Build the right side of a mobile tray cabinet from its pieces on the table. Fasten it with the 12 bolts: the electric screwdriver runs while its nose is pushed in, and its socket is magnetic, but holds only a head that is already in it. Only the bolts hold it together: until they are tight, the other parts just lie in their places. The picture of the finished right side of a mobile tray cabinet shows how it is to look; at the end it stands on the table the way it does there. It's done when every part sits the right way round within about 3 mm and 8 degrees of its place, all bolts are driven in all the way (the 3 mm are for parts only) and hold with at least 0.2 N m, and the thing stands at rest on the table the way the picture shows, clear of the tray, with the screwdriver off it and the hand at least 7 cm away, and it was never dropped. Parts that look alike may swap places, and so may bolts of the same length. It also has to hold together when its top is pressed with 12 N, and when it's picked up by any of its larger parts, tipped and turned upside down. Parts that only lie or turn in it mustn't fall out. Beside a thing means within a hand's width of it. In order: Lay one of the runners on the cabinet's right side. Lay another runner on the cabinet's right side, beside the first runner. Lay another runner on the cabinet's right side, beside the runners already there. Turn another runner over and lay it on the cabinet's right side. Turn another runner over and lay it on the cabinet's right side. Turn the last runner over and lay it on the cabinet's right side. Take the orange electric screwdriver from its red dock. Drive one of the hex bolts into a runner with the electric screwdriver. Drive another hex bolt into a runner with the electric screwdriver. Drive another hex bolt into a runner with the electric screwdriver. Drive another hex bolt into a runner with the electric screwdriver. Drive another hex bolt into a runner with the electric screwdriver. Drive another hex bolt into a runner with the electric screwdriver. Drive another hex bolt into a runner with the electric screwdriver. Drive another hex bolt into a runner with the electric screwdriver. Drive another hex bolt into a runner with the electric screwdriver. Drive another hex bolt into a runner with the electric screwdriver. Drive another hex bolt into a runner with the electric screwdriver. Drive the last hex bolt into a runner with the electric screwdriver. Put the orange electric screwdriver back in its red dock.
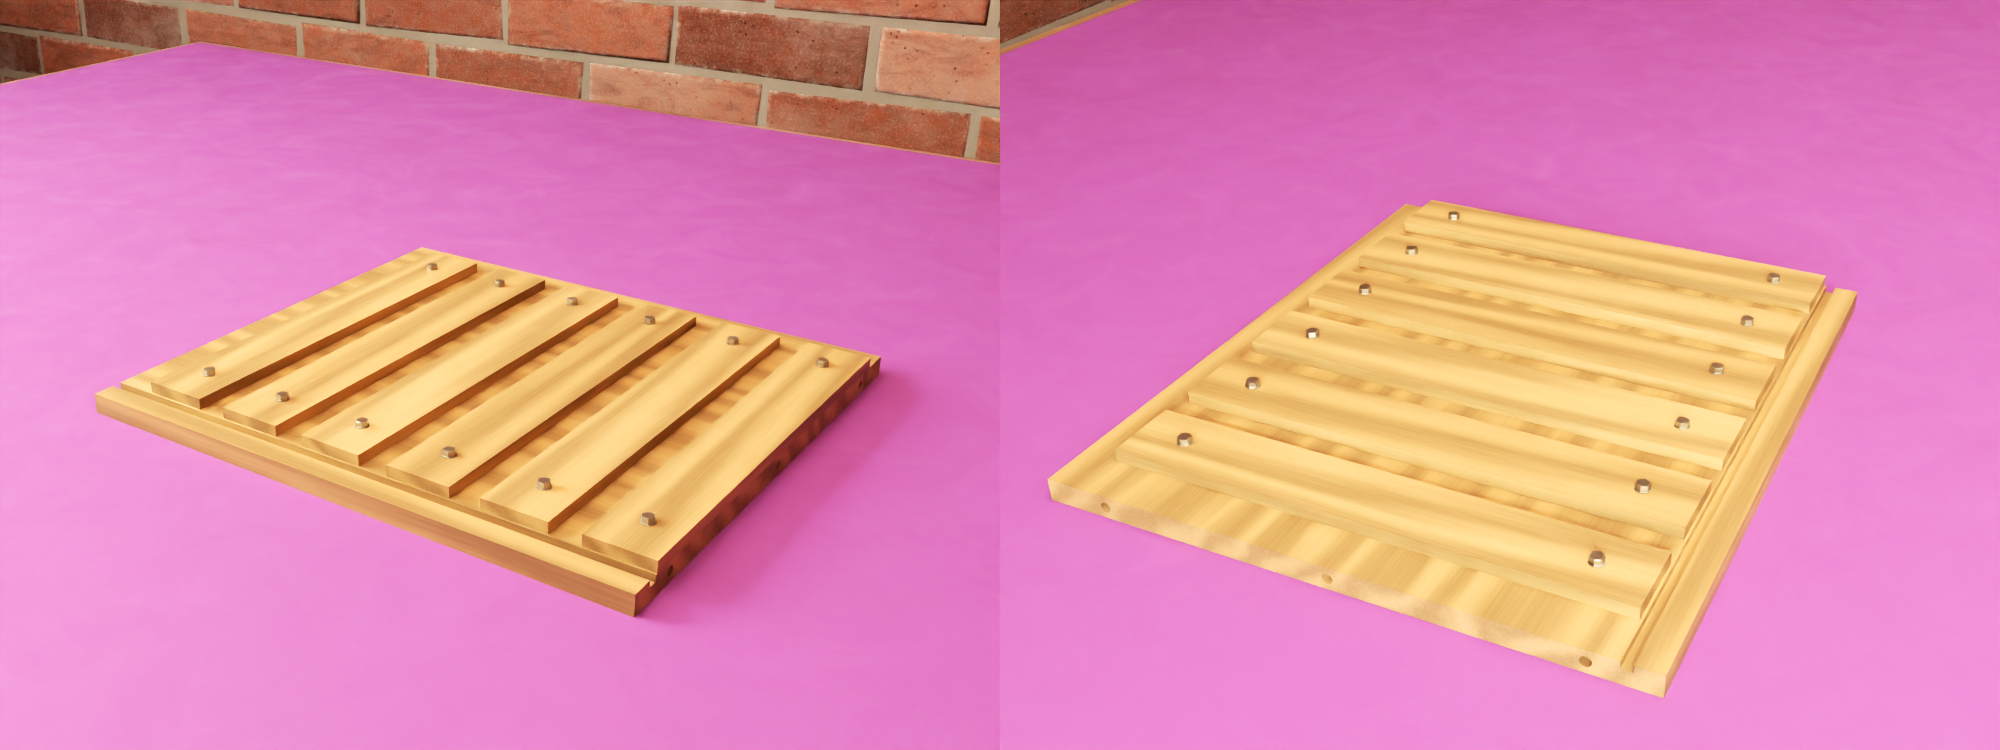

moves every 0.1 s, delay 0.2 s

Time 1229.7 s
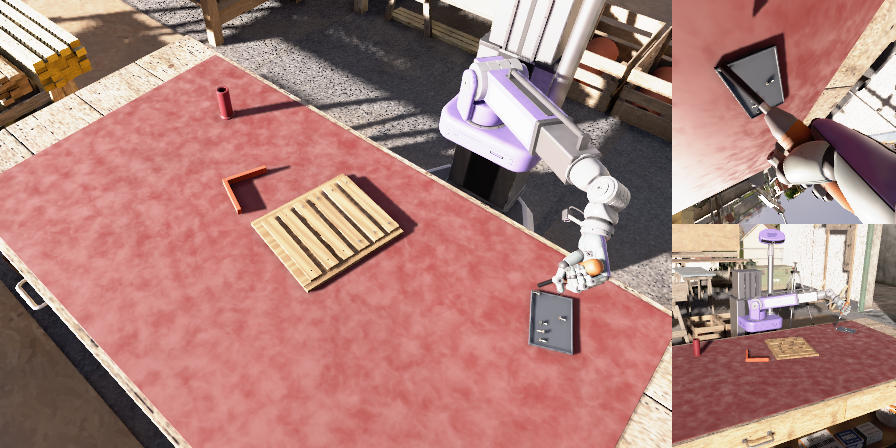C552 R618739394418514445549566443000t536565602i519531573m505529574r492526569l480528569e642715460

R517510496514487506500
R518511498513486505500m501500498
R519511500512486505500i501500490
R519511502512485505500
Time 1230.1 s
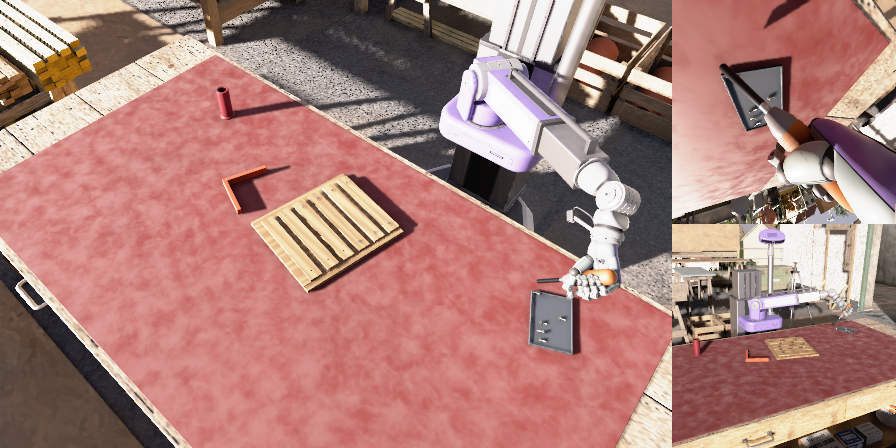C552 R626744392427518434551579465000t536565602i519531573m505529574r492526569l480527569e645715457

R520511504512484505500t498504498l503500484
R520511505511484504500
R520511507510483504500
R519511508510483504500
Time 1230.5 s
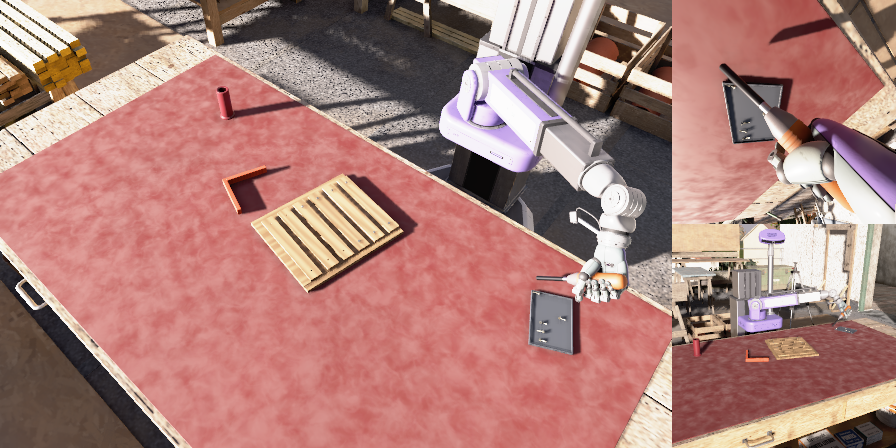C552 R633748392439522424549586486000t536565602i519531573m506529574r492526569l480527569e646715456

R518510508509484504500
R516508508508486503500
R512505507506488502500m500501497
R508503505505491501500
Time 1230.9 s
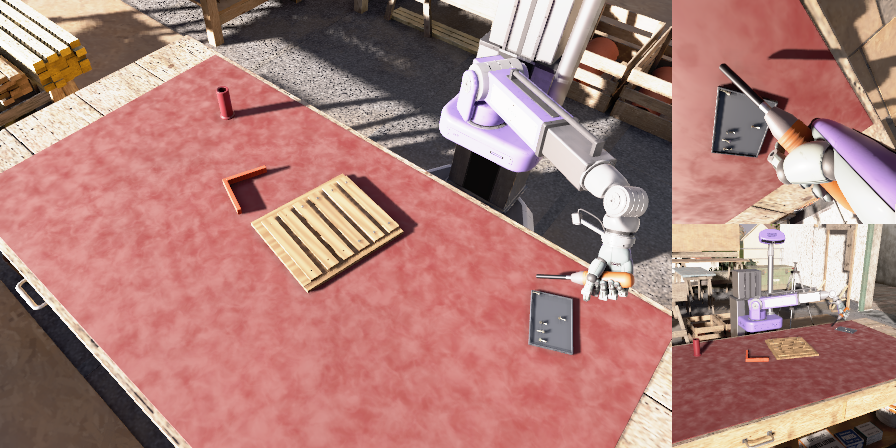C552 R642754395456529415543590508000t536565602i519531573m506529574r492526569l480527569e649717458

R504501503503495500500
R502499501502498500500
Rm500500498
R500498501
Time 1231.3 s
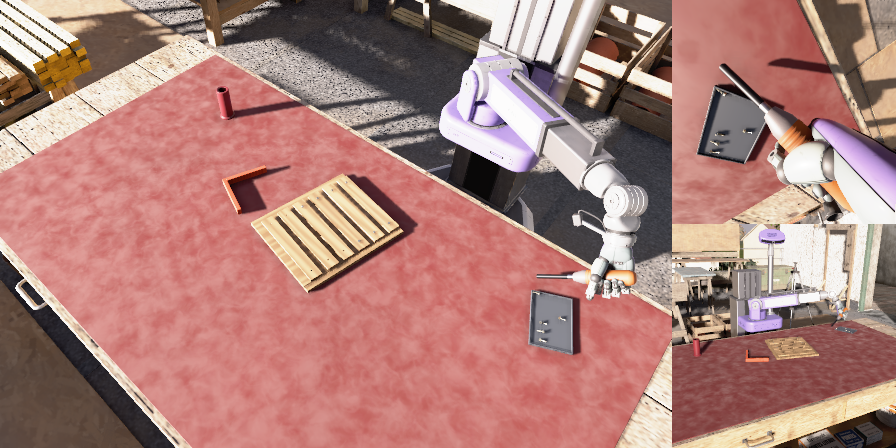C552 R645755396463532413541590515000t536565602i519531573m506529574r492526569l480527569e649717458

hold
hold
hold
Rm500499498
hold
Rt499505498
hold
hold
hold
Rt498505497i501500491
hold
hold
Rr499502483
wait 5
Rt497505496
hold
Rr500503484
R500499497501500501500t498504498
R501500493502500502500
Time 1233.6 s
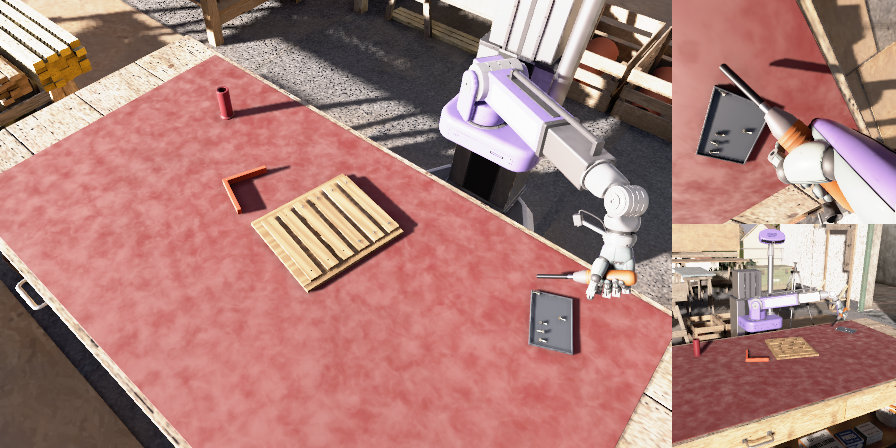C552 R645755396463532413541590516000t536566601i519531574m506529574r491526569l480527569e649717458

R502504485503500503500t498503498
R503507478503500505500m500500497
R504508474503500506500
R504507477503499505500
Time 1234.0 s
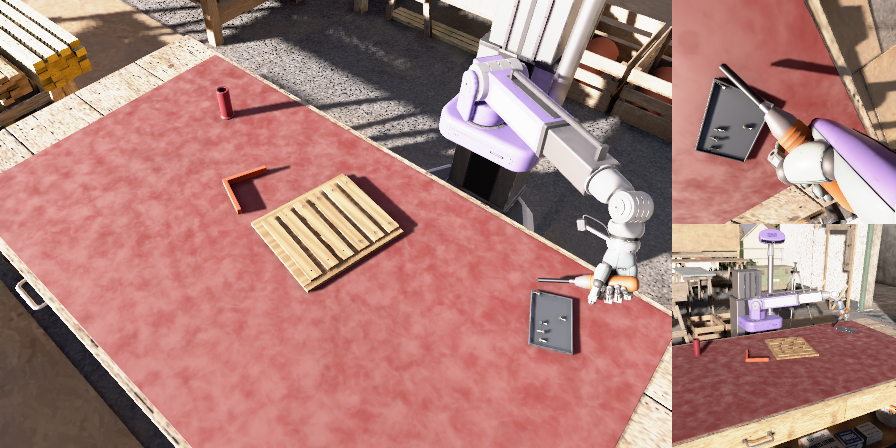C552 R646757390462533414537591518000t536566601i519531574m506529574r492526569l480527569e651718451

R503505485503499503500t498503499i500500490
R501503492502500502500
R500502498
R500503501
